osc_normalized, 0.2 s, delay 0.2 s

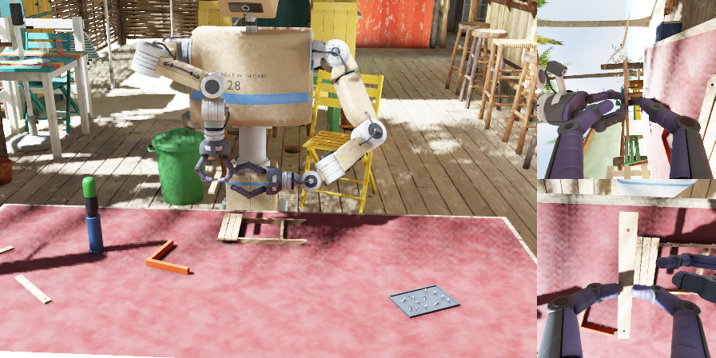R 348 -83 152, 0 0 -100, 0 100 0, 12, tips 0 -15 130, 0 13 130. L 320 -26 155, 0 -100 0, 0 0 -100, 35, tips 0 26 146, 0 -26 147. Base. Camera 1978 175 828, -93 -5 -37, -6 100 0

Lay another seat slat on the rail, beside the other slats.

[0.000, 0.000, 0.000, 0.000, 0.000, 0.000, 1.00, 0.000, 0.000, 0.000, 0.000, 0.000, 0.000, 0.002, -0.005, 0.000, 0.000, 0.000, 0.000, 0.43, 0.000, 0.000, 0.000, 0.000, 0.000, 0.000, 0.000, 0.000, 0.000]
